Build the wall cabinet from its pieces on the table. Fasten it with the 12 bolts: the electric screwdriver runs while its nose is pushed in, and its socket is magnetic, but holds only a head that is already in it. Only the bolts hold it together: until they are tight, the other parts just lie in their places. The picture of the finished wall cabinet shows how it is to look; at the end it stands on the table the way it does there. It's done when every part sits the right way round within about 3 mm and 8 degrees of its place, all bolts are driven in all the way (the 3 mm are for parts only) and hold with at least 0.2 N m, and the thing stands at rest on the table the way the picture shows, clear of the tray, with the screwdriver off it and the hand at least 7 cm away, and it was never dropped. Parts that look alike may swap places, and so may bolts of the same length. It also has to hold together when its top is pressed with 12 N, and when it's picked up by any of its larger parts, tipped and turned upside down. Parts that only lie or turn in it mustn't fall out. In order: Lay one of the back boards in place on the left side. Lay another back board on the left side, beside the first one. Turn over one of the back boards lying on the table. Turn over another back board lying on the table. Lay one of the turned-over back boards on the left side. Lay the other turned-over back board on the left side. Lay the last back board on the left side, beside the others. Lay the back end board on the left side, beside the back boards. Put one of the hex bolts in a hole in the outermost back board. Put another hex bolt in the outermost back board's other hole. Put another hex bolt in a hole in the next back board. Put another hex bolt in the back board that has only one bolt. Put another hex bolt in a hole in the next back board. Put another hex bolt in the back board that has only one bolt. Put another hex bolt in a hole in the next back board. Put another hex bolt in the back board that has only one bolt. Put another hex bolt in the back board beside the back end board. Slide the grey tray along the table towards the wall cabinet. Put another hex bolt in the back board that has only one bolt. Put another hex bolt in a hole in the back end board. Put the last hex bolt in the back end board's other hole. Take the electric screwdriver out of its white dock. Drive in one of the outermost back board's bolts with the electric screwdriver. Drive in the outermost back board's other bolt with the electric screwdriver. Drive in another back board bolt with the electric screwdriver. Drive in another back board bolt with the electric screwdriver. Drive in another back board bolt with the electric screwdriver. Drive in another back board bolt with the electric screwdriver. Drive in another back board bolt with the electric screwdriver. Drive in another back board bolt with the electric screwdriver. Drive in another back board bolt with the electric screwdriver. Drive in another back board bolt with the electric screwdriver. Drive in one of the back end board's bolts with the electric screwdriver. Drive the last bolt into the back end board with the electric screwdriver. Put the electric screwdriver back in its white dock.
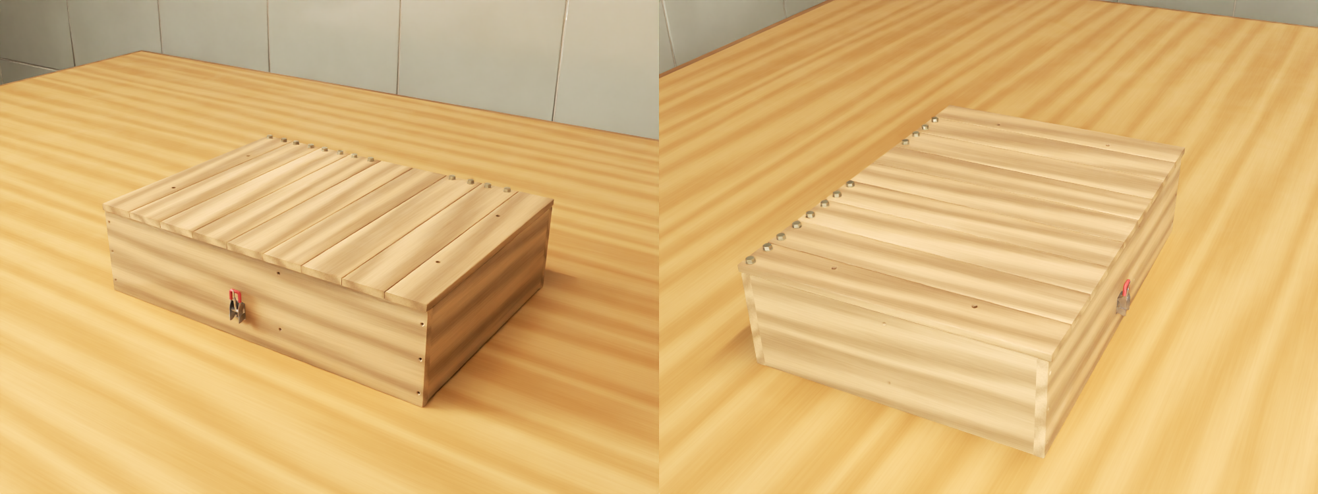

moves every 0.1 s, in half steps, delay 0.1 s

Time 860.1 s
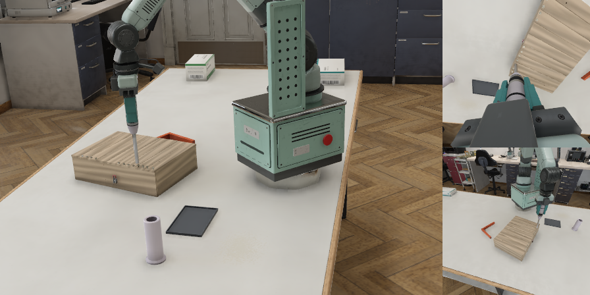C521 R431633659500600500491500600032e491522679

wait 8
R500502498
R501506496
R501510496
R500514498
R500518500
R500516500
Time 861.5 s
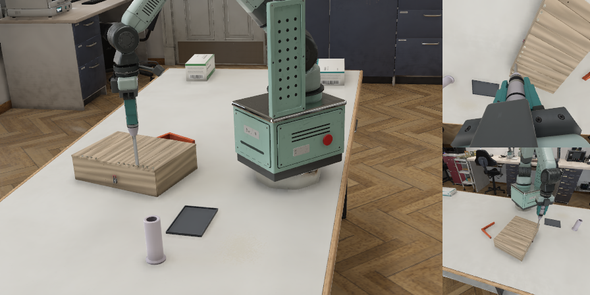C521 R431634658500600501491499600032e490523679

R502512500
R502510498
hold
hold
hold
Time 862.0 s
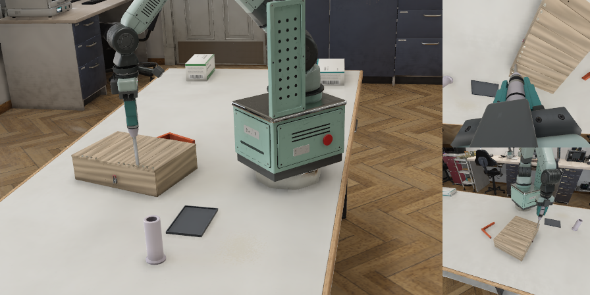C521 R431635658501600501491499600032e489523678

hold
hold
hold
hold
hold
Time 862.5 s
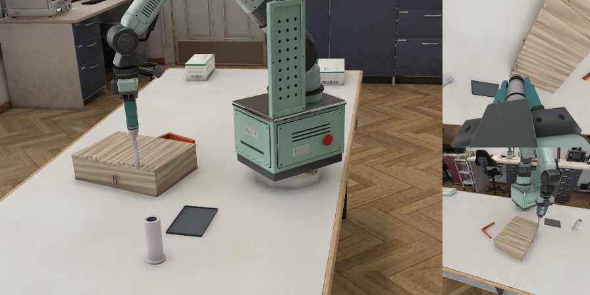C521 R431635658501600501491499600032e489523678

hold
hold
hold
hold
hold
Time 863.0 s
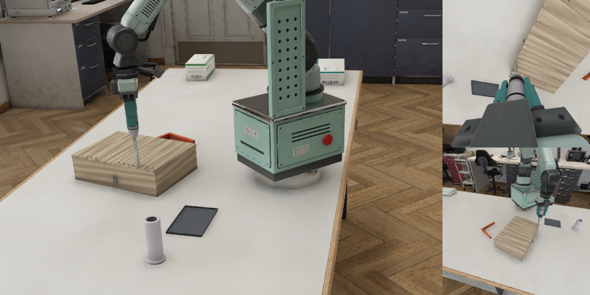C521 R431635658501600501491499600032e489523678

hold
hold
hold
hold
hold
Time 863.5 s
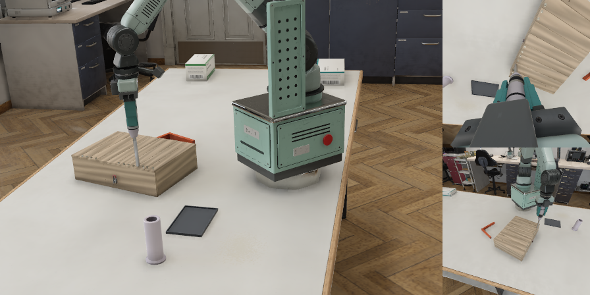C521 R431635658501600501491499600032e489523678

hold
hold
R500506500
R502508502
hold
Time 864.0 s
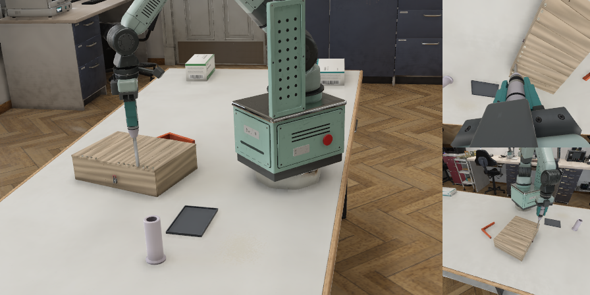C521 R431635658501600501491499600032e489523678

R502508502
hold
hold
R502508500
R500510500
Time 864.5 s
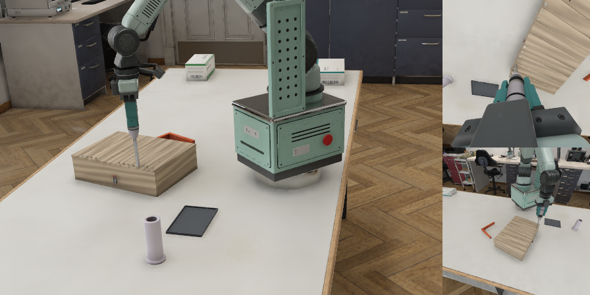C521 R431636659500600501491499600032e489523679

hold
hold
R502508502
hold
hold
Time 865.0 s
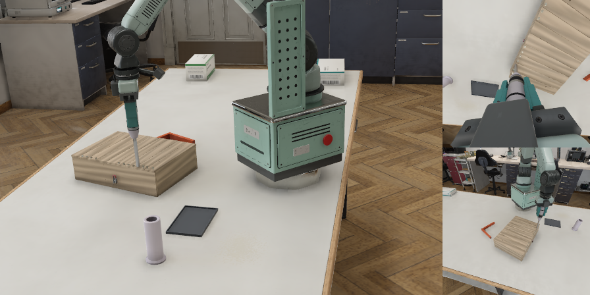C521 R431636659500600501491499600032e489523679

R500510500
hold
hold
hold
hold
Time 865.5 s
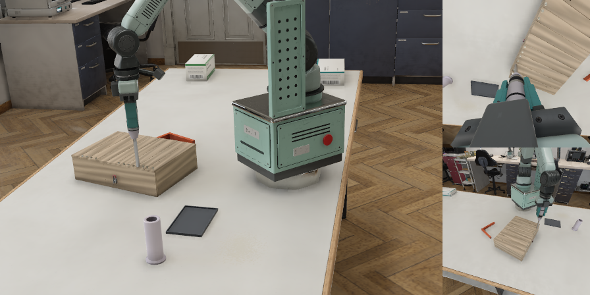C521 R431637659500600501491499600032e489524679

R502510502
hold
hold
hold
hold
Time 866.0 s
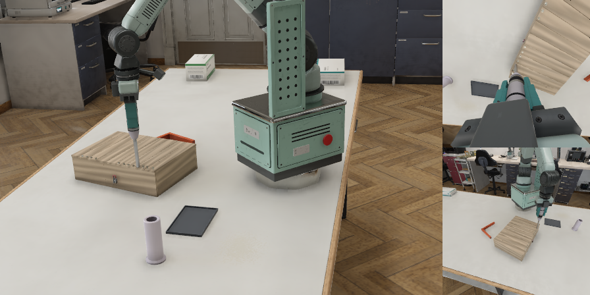C521 R431637659500600500491500600032e489524679

hold
hold
hold
hold
hold
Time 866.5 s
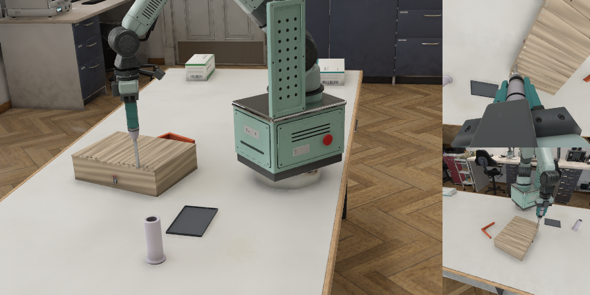C521 R431637659500600500490500600032e489524679

hold
hold
hold
hold
hold
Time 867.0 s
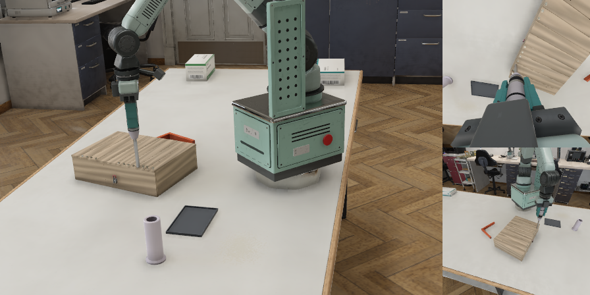C521 R431637659500600501491499600032e489524679

hold
hold
hold
hold
hold
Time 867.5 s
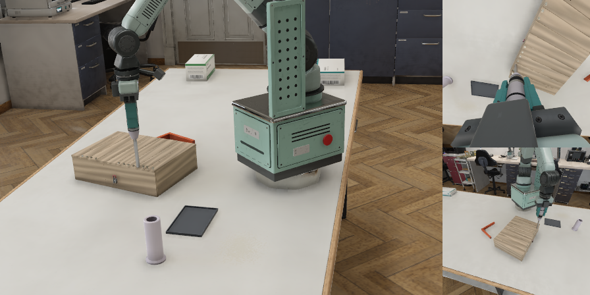C521 R431637659500600500491500600032e489524679

hold
hold
R500502500
R502480500
R504462499
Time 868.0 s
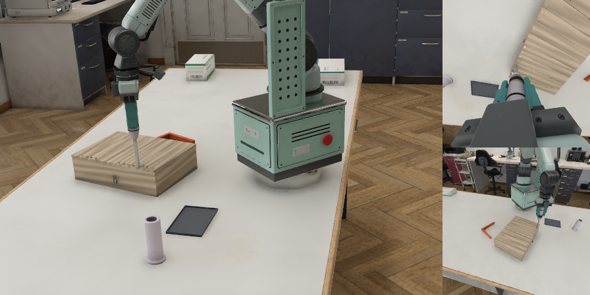C521 R431636659500600501491499600032e489524679

R517470493
R525488486
R520506487
R509508493
R502506498
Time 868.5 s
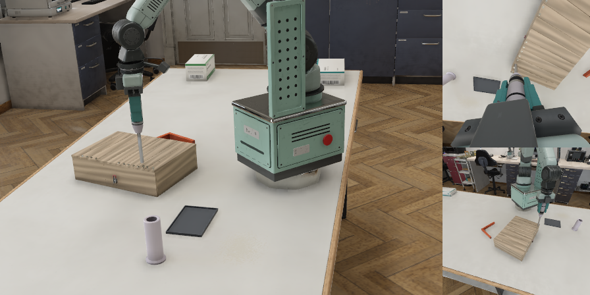C521 R435632657500600501490499600032e493520678

hold
hold
hold
hold
hold
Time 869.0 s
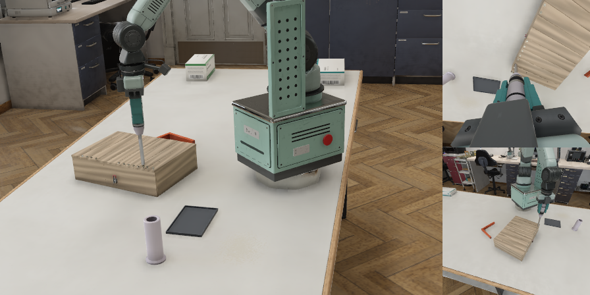C521 R435633656500600500491500600032e493520678

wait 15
R500504500
R500510500
R500514500
R504518503
R502514500
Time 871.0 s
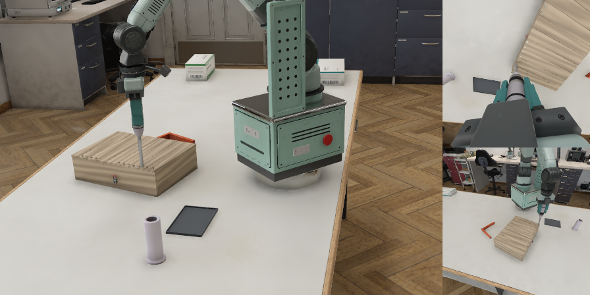C521 R435634656500600500491500600032e492521678

R504508501
hold
hold
hold
R501510496
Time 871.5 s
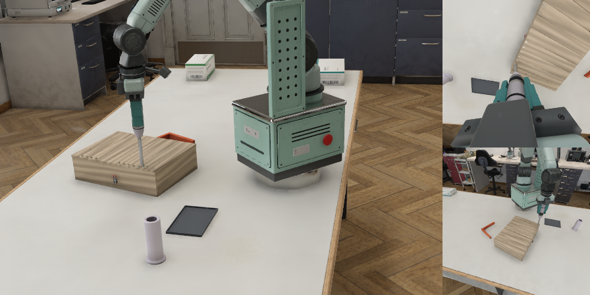C521 R435635657500600502491498600032e492521677

hold
hold
hold
hold
hold
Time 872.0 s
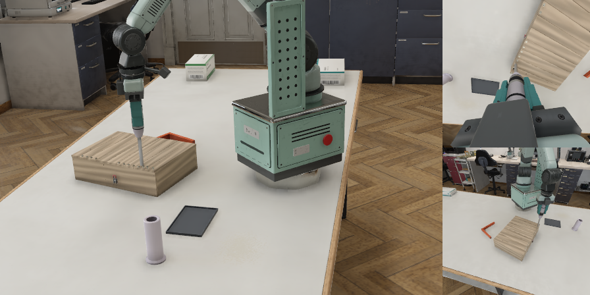C521 R435635657500600502491498600032e492521677

hold
hold
hold
hold
hold
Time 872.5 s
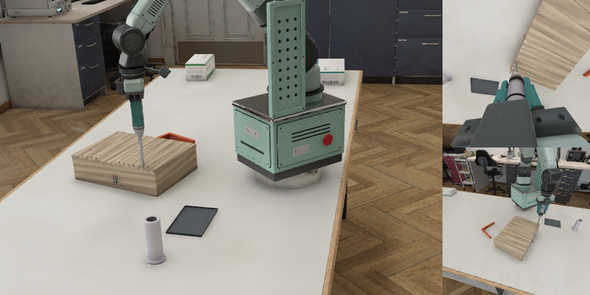C521 R435635657501600502491498600032e492521677

R500508498
R500510500
R500508498
hold
hold
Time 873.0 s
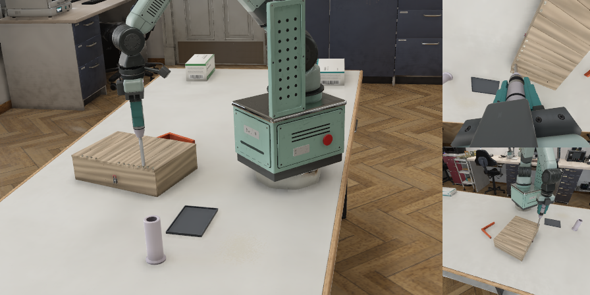C521 R436635656501600502490498600032e491522677

hold
R500506500
hold
hold
hold
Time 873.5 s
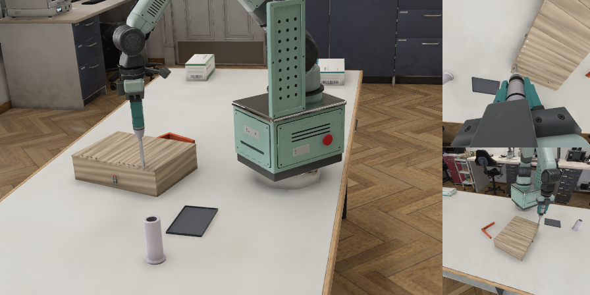C521 R436635656501600501491499600032e491522678

hold
R500508500
R502508500
hold
R502508500
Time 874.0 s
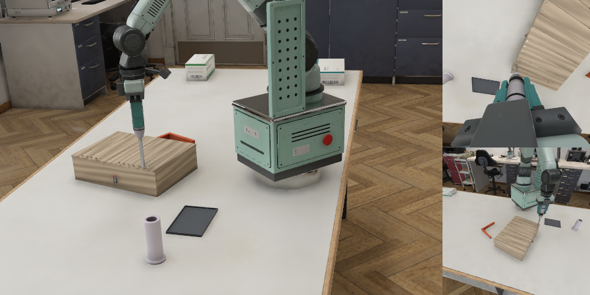C521 R436636656501600501491499600032e491522678

hold
R502508500
R502508500
hold
R502510500
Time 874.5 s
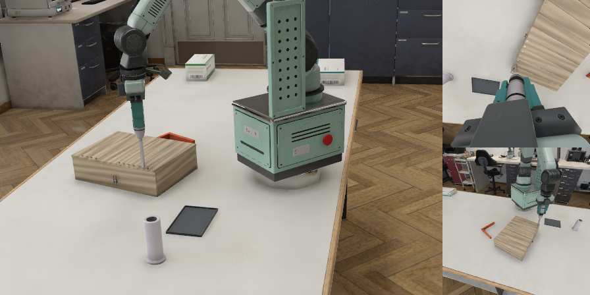C521 R436636656500600501491499600032e492521678

hold
hold
hold
hold
R500510500
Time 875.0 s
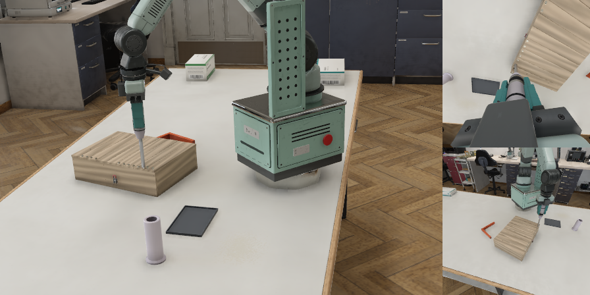C521 R436636656500600501491499600032e491521677

hold
hold
hold
hold
hold
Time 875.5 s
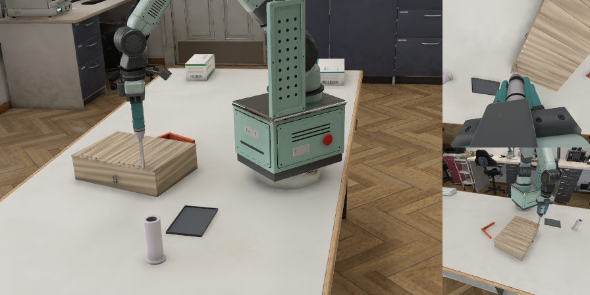C521 R436636656500600501491499600032e491522677

R502510500
hold
hold
hold
hold
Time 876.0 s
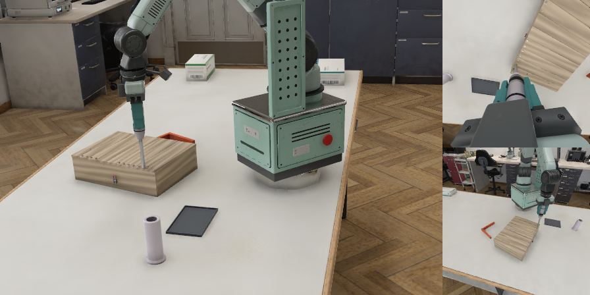C521 R436637656500600501491499600032e491522677

hold
hold
hold
hold
hold
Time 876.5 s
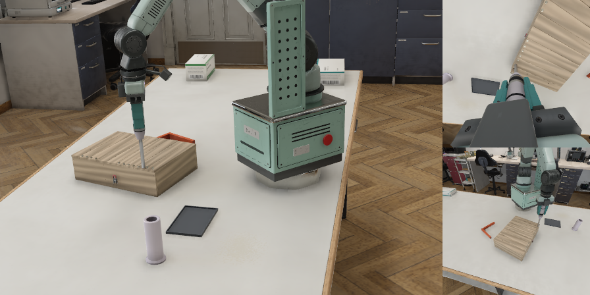C521 R436637656500600501491499600032e491522677

R502510500
hold
hold
hold
hold
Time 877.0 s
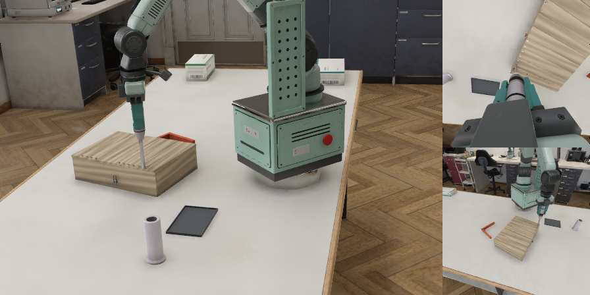C521 R436637656500600501491499600032e491522677

hold
hold
hold
hold
hold
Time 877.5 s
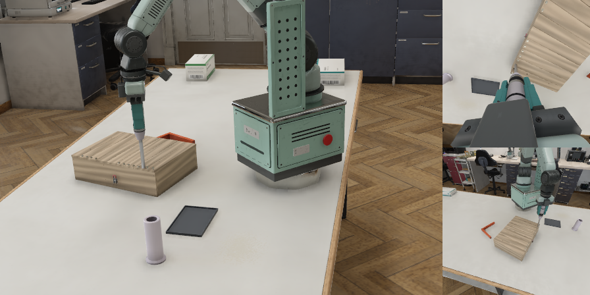C521 R436637656500600501491499600033e491522677

hold
hold
hold
hold
hold
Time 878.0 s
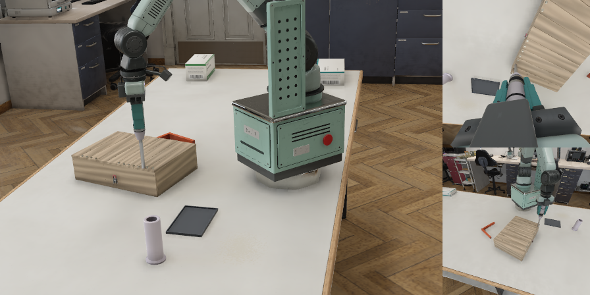C521 R436637656500600501491499600033e491522677

hold
hold
hold
hold
hold
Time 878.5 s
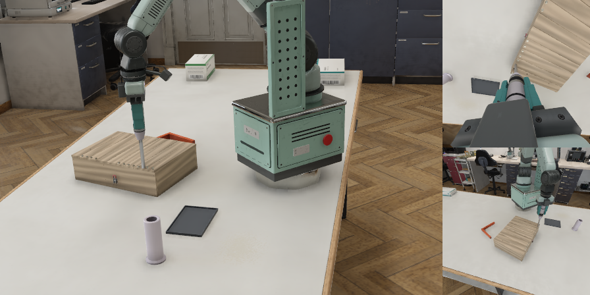C521 R436637656500600501491499600033e491522677

hold
hold
hold
hold
hold
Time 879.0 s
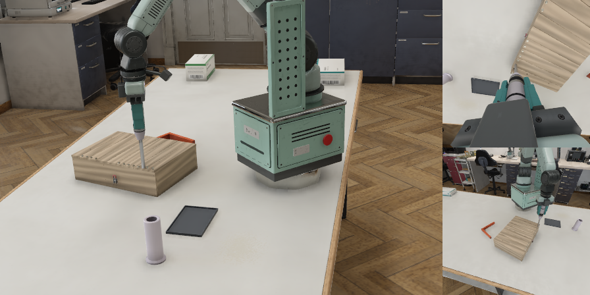C521 R436637656500600501491499600033e491522677

hold
hold
hold
hold
hold
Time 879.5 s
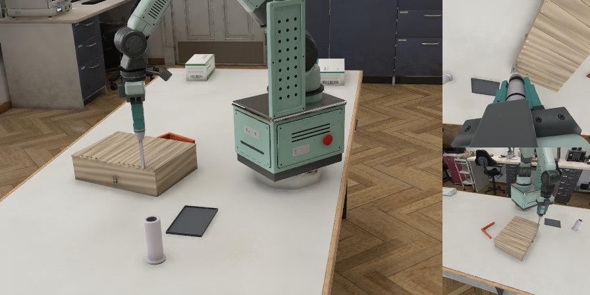C521 R436637656500600501491499600033e491522677

hold
hold
hold
hold
hold
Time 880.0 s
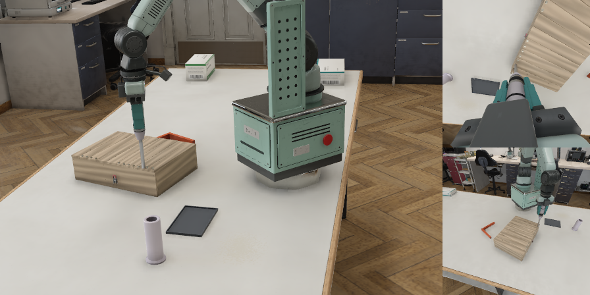C521 R436637656500600501491499600033e491522677

hold
hold
hold
hold
hold
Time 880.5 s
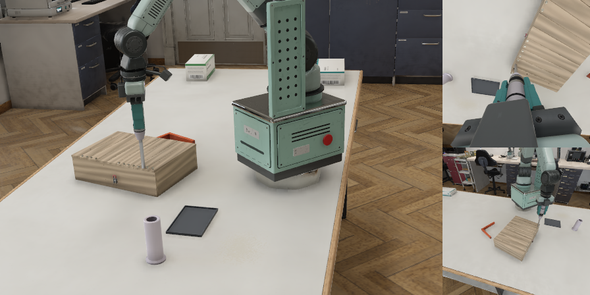C521 R436637656500600501491499600033e491522677

hold
hold
hold
hold
hold
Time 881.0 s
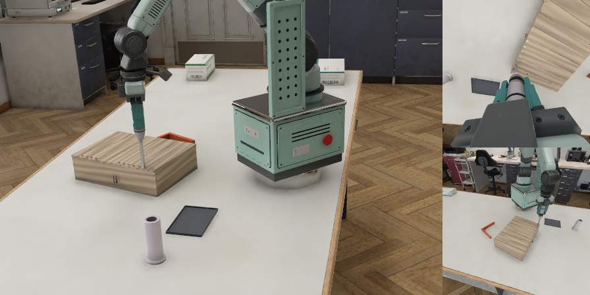C521 R436637656500600501491499600033e491522677

hold
hold
hold
hold
hold
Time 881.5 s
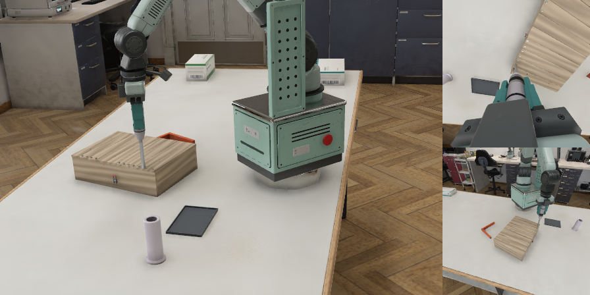C521 R436637656500600501491499600033e491522677

hold
hold
hold
hold
hold
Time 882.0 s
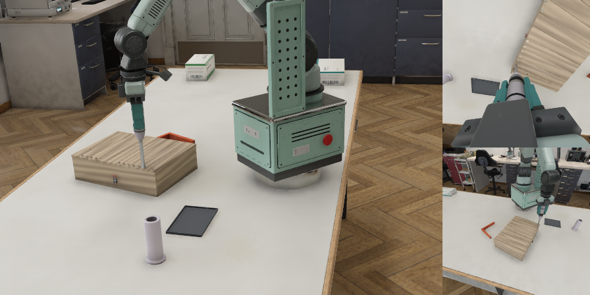C521 R436637656500600501491499600033e491522677

hold
hold
hold
hold
hold
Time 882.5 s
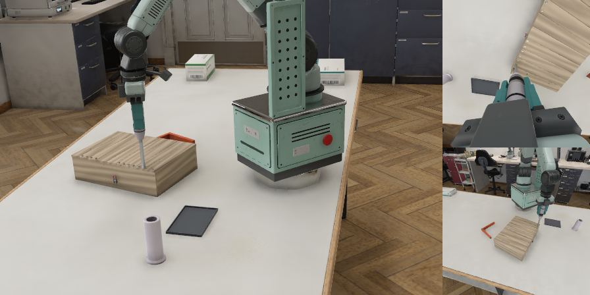C521 R436637656500600501491499600033e491522677

hold
hold
hold
hold
hold
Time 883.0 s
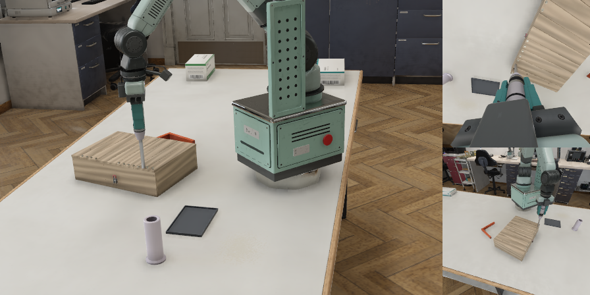C521 R436637656500600501491499600033e491522677

hold
hold
hold
hold
hold
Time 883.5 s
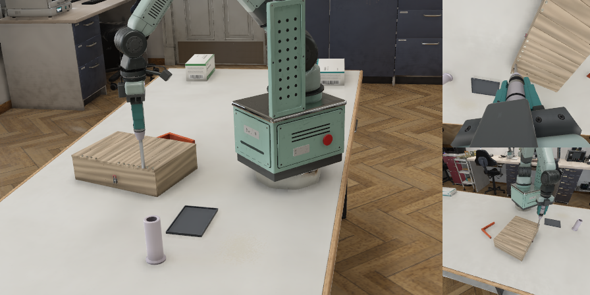C521 R436637656500600501491499600033e491522677

hold
hold
hold
hold
hold
